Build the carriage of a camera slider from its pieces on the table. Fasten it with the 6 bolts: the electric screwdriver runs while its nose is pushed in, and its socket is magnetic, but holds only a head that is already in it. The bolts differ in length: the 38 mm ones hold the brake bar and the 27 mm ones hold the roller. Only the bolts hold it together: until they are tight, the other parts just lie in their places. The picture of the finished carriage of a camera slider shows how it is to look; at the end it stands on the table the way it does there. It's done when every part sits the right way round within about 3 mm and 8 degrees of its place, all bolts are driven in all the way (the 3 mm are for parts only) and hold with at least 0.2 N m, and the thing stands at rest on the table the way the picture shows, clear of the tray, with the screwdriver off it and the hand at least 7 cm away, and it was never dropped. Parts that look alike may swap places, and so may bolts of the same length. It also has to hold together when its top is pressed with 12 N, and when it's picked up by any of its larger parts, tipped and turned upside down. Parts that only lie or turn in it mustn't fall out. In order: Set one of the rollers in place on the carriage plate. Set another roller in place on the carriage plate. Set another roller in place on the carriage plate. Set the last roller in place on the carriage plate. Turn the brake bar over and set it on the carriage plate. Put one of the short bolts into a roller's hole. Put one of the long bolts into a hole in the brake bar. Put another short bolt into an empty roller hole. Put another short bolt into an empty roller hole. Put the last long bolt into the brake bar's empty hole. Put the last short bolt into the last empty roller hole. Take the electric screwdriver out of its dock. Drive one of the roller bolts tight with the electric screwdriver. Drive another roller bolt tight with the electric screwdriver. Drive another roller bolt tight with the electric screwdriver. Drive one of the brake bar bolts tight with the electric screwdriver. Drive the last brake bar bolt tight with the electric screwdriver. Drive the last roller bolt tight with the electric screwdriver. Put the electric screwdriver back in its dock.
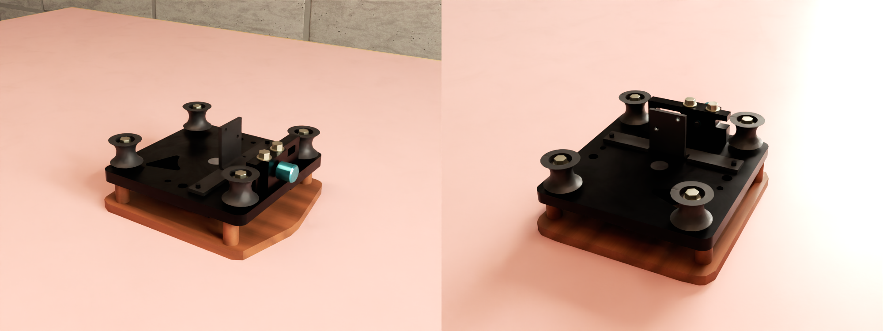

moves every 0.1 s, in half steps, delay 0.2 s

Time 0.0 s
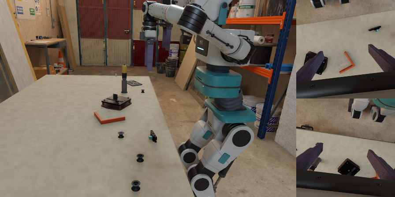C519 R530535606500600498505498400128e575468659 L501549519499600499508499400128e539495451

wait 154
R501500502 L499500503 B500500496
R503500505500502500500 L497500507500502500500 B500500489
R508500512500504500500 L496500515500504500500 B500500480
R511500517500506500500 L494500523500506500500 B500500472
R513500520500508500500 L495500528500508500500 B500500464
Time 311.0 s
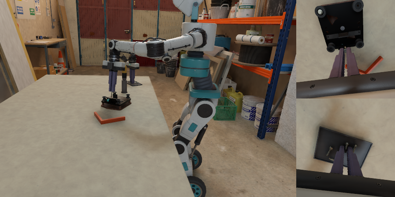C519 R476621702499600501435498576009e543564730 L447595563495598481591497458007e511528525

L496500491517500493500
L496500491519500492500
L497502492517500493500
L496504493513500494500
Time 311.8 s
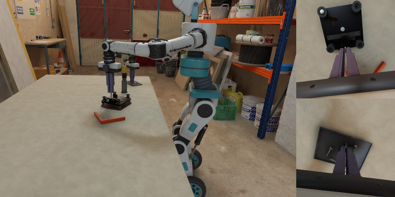C519 R476621702499600501435498576004e543564730 L446596560503600500590497457007e513529523

hold
hold
hold
hold
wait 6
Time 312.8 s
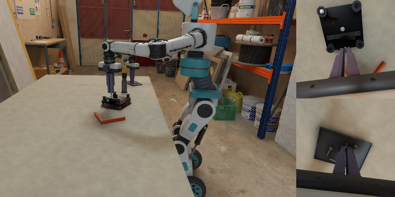C519 R476621702499600501435498576004e543564730 L446596560503600499590497457007e513529522

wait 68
R501500502 L500504500
R500496500 L498510501
R499488498 L500512500
R499480496 L500510500
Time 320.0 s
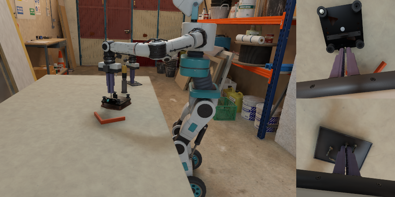C519 R476621702499600501435498576004e543564730 L446597560503600500590497457007e513529522

R502472489496496501500e497490509 L500510500
R506468477490492499500 L500512500
R517468457482486498500 L500512500
R528468438473482499500 L500512500500500500515
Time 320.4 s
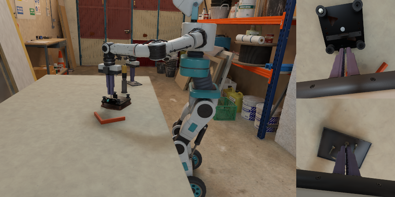C519 R476616701498600499434500575004e542563731 L446599560503600499590497457007e513530523

R535474426467478501500 L500508500500500500506
R538480417463474503500
R537480408460472505500
R538478402457472507500
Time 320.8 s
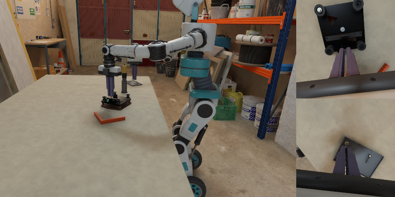C519 R483609687499598478423514562004e545565732 L446601560503600499590497457007e513531523

R538478402455474509500
R538476402456474510500
R539476404458476514500e532532486 L500498500
R538478407458478516500 L500494500
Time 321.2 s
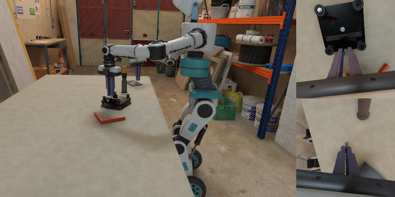C519 R492603667501585448411524538004e551572729 L446601560503600500590497457013e513531523

R536480413458480516500 L500486500
R531480424462482516500 L500480500
R526482439470486513500 L503468501
R522484454478492510500 L504458502502502499506
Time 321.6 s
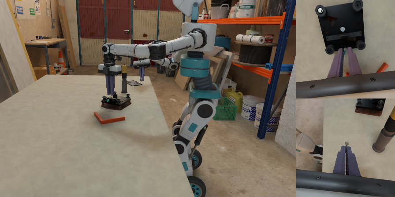C519 R502598647503563422403520513004e560581724 L446598560503600499590497457013e513530523

R514490471486494507500 L510456515504508499500
R507496486492496503500 L517460529504514499500
R502498496 L527468547506518498500e501484497
L534474561511524498500
